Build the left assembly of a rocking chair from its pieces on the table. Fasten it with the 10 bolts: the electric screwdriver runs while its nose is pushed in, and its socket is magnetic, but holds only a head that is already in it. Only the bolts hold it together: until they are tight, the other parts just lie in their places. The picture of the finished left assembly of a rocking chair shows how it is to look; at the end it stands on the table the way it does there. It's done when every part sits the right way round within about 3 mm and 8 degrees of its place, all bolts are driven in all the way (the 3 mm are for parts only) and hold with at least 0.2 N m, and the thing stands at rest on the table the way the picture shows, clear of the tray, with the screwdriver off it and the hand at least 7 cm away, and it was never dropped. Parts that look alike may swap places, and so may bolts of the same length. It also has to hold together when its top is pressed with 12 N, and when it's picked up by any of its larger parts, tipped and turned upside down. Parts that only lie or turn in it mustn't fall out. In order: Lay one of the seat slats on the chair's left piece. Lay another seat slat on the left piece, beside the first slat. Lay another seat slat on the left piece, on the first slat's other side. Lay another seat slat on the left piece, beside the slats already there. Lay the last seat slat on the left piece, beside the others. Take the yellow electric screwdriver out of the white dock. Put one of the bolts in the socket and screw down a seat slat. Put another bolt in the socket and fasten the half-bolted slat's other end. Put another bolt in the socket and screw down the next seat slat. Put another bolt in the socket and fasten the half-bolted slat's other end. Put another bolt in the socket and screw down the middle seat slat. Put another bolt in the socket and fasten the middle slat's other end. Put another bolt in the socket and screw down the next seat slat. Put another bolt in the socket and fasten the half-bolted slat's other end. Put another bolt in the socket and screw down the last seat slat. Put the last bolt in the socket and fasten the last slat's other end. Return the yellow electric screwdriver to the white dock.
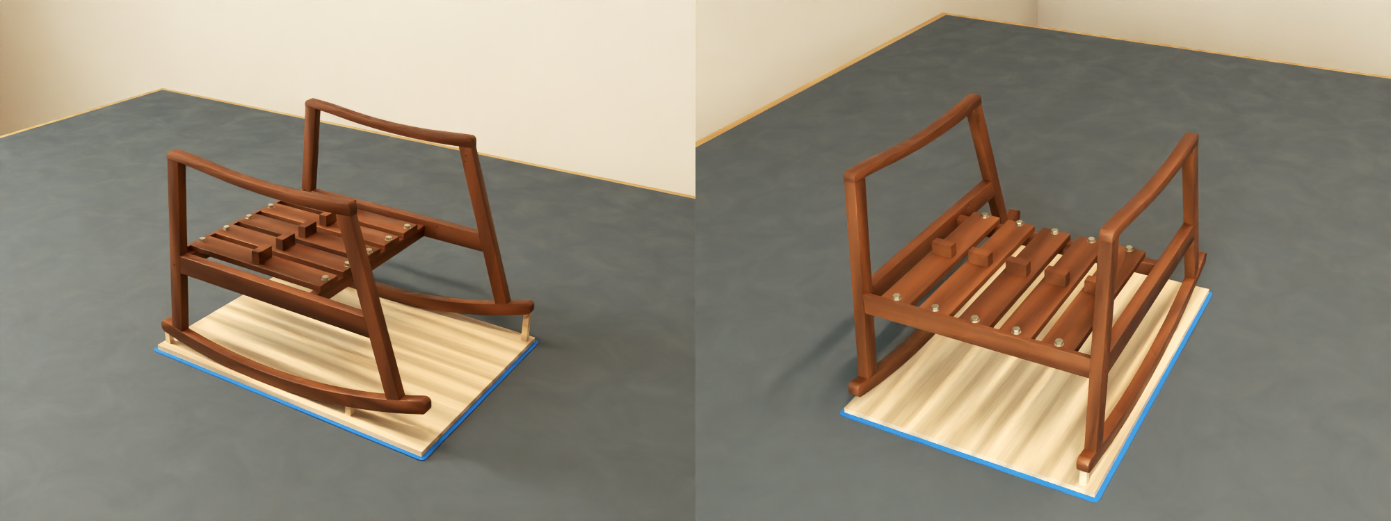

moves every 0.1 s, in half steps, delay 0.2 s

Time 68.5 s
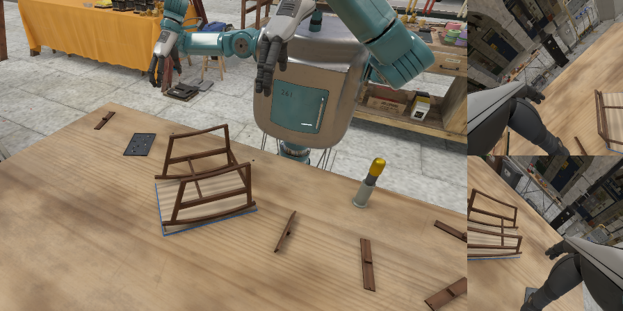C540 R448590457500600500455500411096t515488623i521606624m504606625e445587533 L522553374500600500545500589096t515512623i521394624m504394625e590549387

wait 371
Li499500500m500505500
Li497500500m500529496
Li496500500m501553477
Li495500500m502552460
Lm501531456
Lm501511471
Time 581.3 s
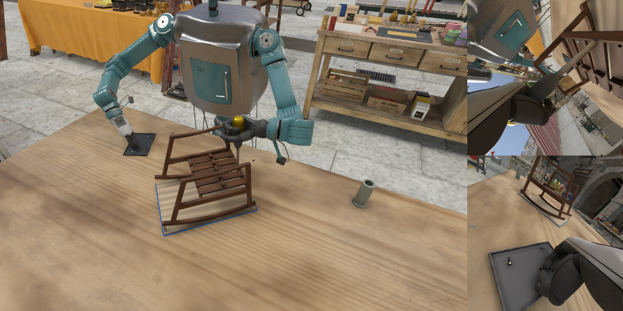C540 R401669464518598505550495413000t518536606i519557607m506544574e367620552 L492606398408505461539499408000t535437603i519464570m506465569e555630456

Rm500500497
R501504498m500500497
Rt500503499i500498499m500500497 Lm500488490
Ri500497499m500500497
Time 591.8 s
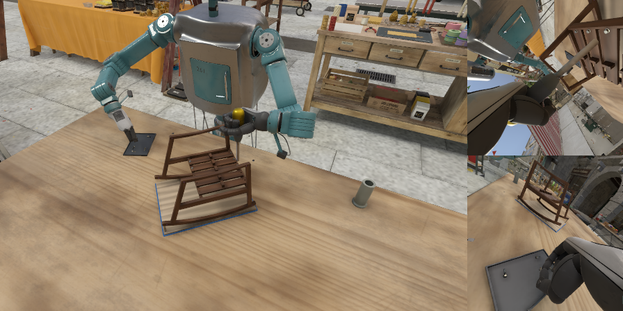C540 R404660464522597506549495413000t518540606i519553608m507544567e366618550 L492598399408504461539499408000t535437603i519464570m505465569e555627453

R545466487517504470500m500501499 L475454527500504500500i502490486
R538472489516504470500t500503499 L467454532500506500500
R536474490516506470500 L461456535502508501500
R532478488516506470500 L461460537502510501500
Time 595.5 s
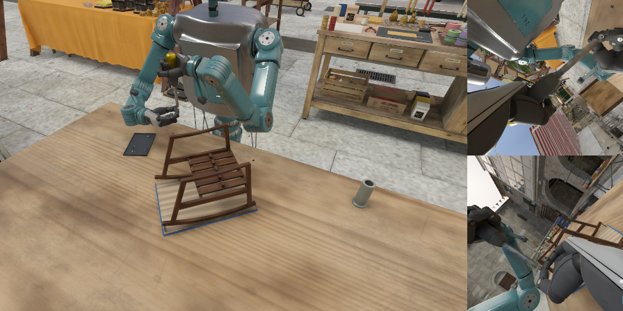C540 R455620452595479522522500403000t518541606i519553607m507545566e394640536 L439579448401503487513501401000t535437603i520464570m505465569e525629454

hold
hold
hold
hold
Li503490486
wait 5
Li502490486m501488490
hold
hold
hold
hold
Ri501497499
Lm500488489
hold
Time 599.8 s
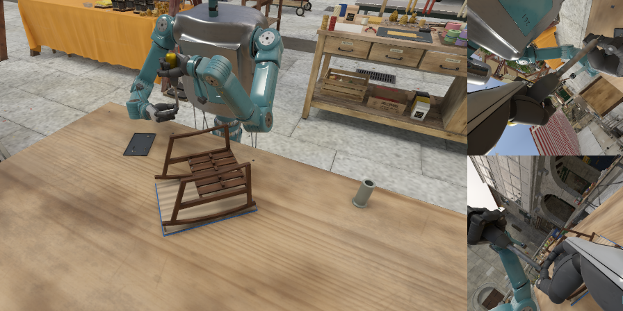C540 R455617452598480505505497400000t518540606i520553608m507545566e392642543 L439579448401503487513501401000t535437603i520464570m505465569e525629454

R501498496498506499500
R503498499
R502498501500504500500
R499498502500506500500
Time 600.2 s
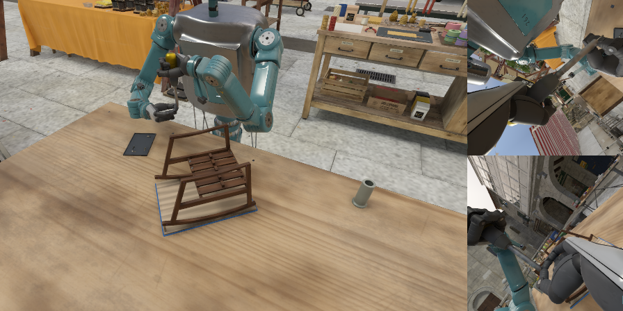C540 R455617451598479502501496400000t518540606i520553608m507545566e392643544 L439579448401503487513501401000t536437603i520464570m505465569e525629453

hold
R500500500 Li502490485
R500506500
R500512500 Lm500488490
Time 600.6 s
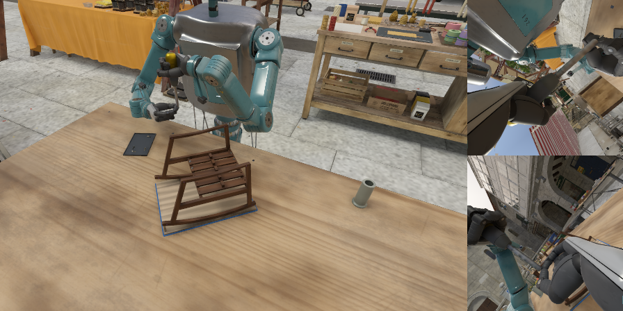C540 R455617451598479499498496400000t518540606i520553608m507545566e392643545 L439579448401503487513501401000t536437603i520464570m505465569e525629453

R500514500
R500514500
R499512502t501503498
R499508502
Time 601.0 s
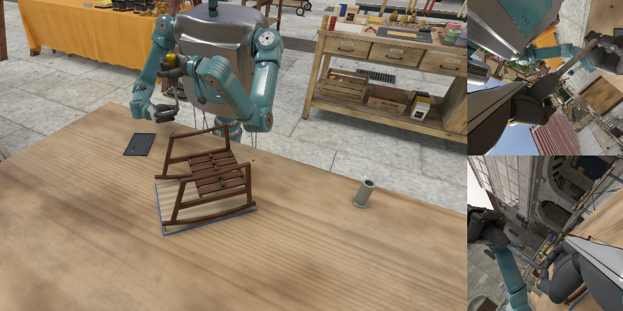C540 R455619451598479499498496400000t518540606i520553608m507545566e394644545 L439579448401503487513501401000t536437603i520464570m505465569e525630454

Rt501503498i500498499
Rt500502500i500498499
R500500500t500502500i500498499
Li501490486
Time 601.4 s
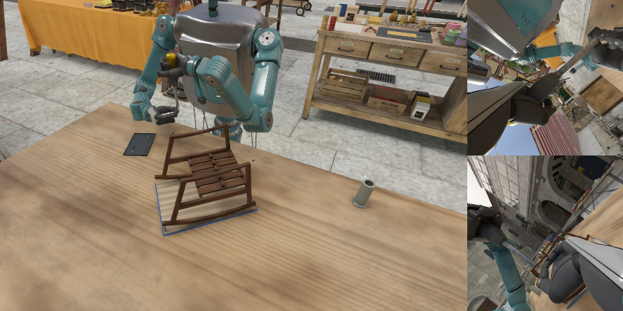C540 R455620451598479499498496400000t518542605i519552607m507545566e394644546 L439579448401503487513501401000t536437603i520464570m505465569e525629454

hold
Rt500502499
hold
hold
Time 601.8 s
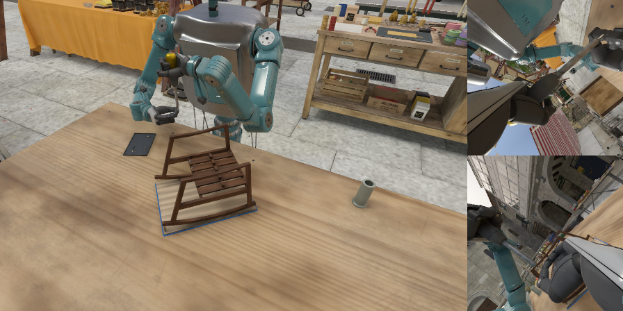C540 R455620451598479499498496400000t518542605i519552608m507545566e394644546 L439579448401503487513501401000t535437603i519464570m505465569e525629454

hold
hold
Lm500489489
Li502490485
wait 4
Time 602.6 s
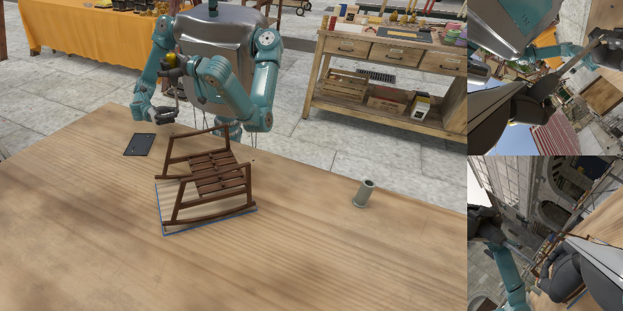C540 R455620451598479499498496400000t518542605i519552608m507545566e394644546 L439579448401503487513501401000t535437603i519464570m505465569e525629454

hold
Li503490486
Lm501488489
hold
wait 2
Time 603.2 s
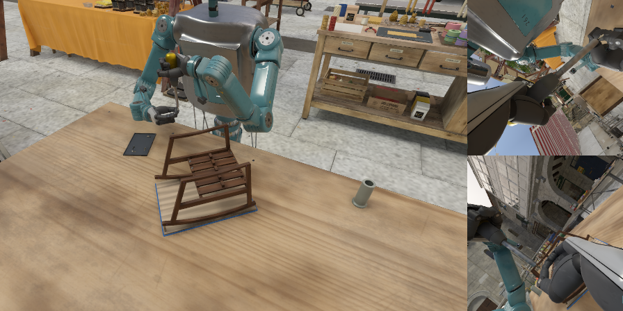C540 R455620451598479499498496400000t518542605i519552608m507545566e394644546 L439579448401503487513501401000t536437603i520464570m506465569e525629454

hold
Li502490486
hold
hold
hold
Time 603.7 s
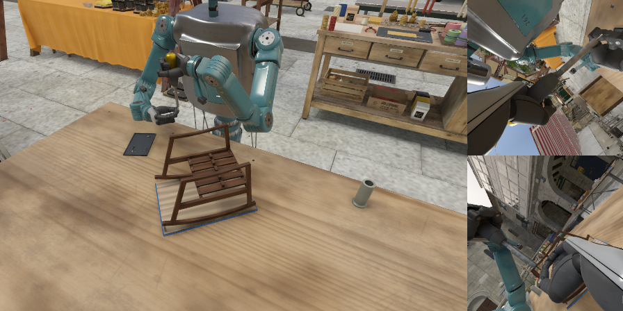C540 R455620451598479499498496400000t518542605i519552608m507545566e394644546 L439579448401503487513501401000t536437603i520464570m506465569e525629454

hold
Lm500488490
hold
Li501490486
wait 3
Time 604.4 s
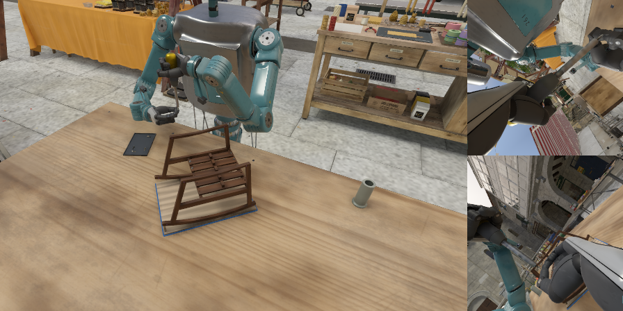C540 R455620451598479499498496400000t518542605i519552608m507545566e394644546 L439579448401503487513501401000t535437603i519464570m506465569e525629454

hold
hold
Lm500489489
Li502490486
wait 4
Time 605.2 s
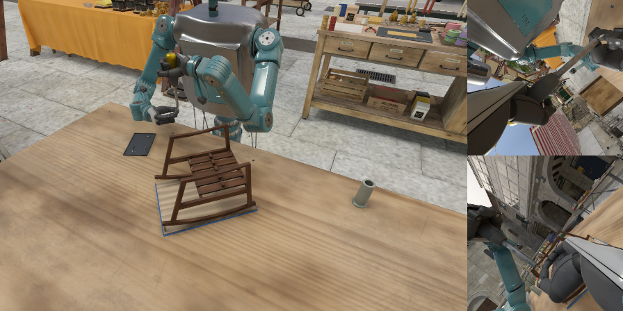C540 R455620451598479499498496400000t518542605i519552608m507545566e394644546 L439579448401503487513501401000t535437603i520464570m505465569e525629454

hold
hold
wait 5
R494504500499498502500 L501496498
R477514500500494506500 L504484489500498500500
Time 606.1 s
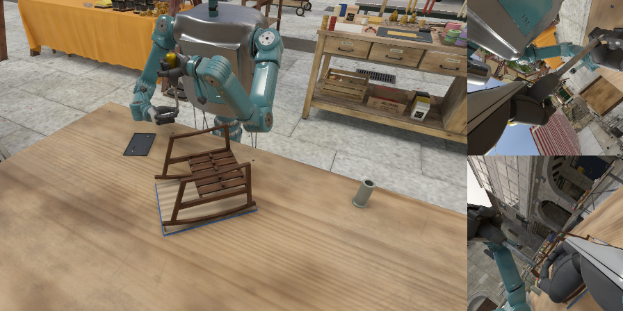C540 R455620451598479499498496400000t518542605i519552608m507545566e394644546 L439579448401503487513501401000t535437603i520464570m505465569e525629454

R458524499499486519500 L512474473501492498500
R445530499497468537500t500500499i500499499m500500502 L525470450501486498500
R441530499492452555500t500497501i500503500m500499504 L537470430500478500500
R446526497484442565500t500496501i499504500m500497506 L541474419500468500500
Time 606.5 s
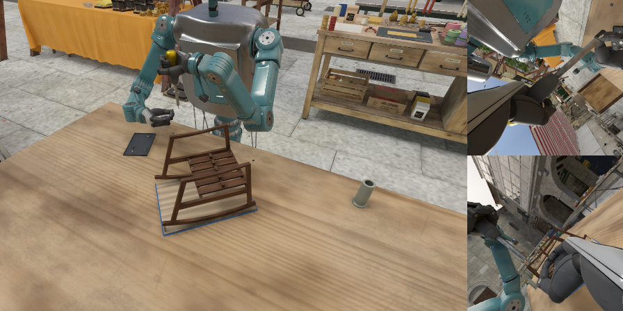C540 R447625452599493511511496401000t518542605i519552608m507545566e389639541 L442574442402503482518501402000t535437603i520464570m505465569e526626451

R454520498479438567500t500496501i499504500m500498505 L542478415501460498500i503490486
R466514500471436566500 L541482413501450498500
R472514500464436563500t500498500i500502500m500501502 L541488413500440500500
R471514502457436559500 L539498412500434500500m500488490
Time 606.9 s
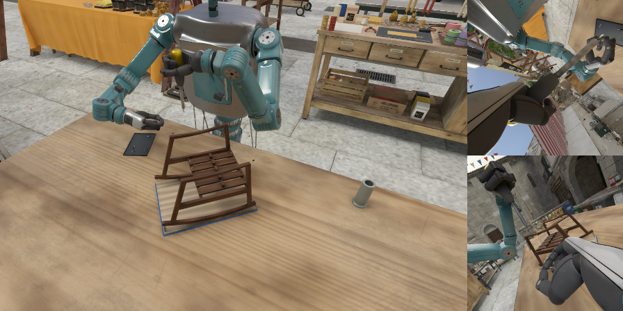C540 R437632453578541548553497416000t518538606i519557608m507542572e384621521 L450570423411504455545501411000t536437603i520464570m505465569e534623448

R470514506450436554500t500498500 L538508410501430498500e522512508
R467518509444436547500i500501500m499501501 L535520411501430498500i502490486
R460524509440438540500e487468495 L534532414500434500500
R449532511439440533500 L534548421500440500500
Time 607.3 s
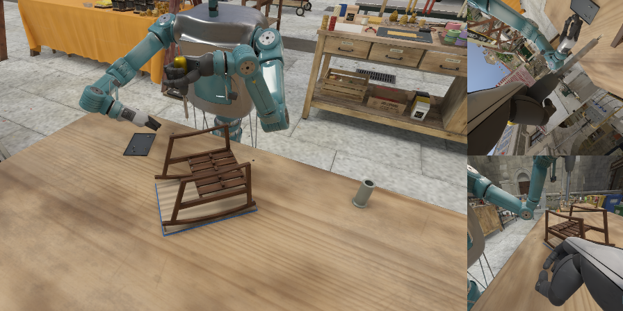C540 R428637454529581551586501449000t518536606i519558608m506543573e386608510 L460571403442504419581501442000t536437603i520464570m505465569e539625449

R436542512444446524500 L532560426500448500500
R424552514463464514500 L530568432500456500500e483544539
R418558514483482506500 L527574440500466500500
R421560511495494502500 L521576455501476498500
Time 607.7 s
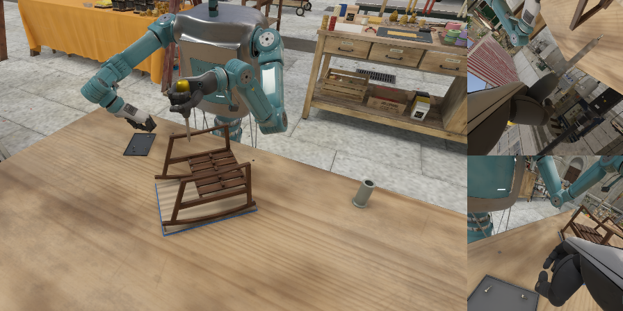C540 R414646455499598521598505483000t518536606i519558608m506544574e380607515 L468583386476503403597501476000t536437603i520464570m505465569e538633455

R435554508 L516570470501484498500i501490486
R461542507 L507556486
R482532504 L501542496
R496522500 L500524500502498501500
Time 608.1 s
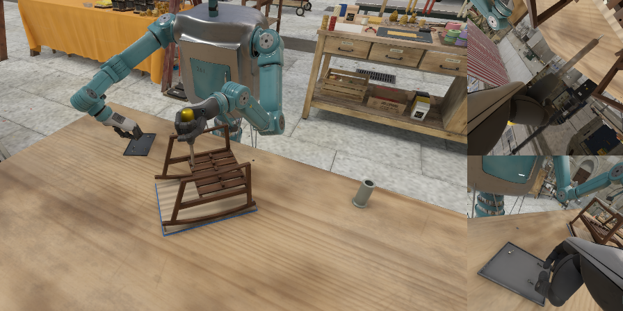C540 R401658457498598519599505485000t518536606i519558608m506544574e378610518 L472597379489503401599500489000t535437603i520464570m505465569e539639462

R500512500 L500512500
R502504501
L499502502
hold
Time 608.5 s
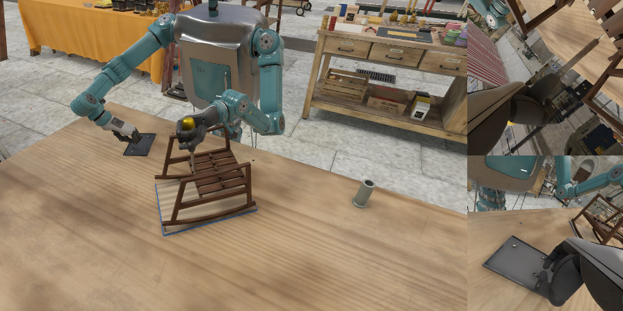C540 R400661457497598519599505485000t518536606i519558608m506544574e379611519 L472601378489503401599501489000t535437603i519464570m505465569e539640464

hold
R500500500 Li502490486
hold
Lm500489489
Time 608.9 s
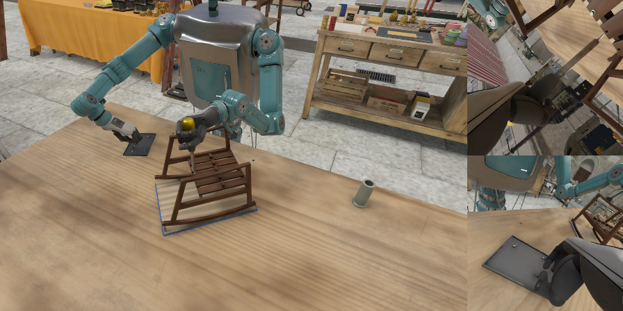C540 R400661457497598519599506485000t518536606i519558608m506544574e379611519 L472601379489503401599501489000t535437603i520464570m505465569e539640464

hold
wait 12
Lm501488490
hold
hold
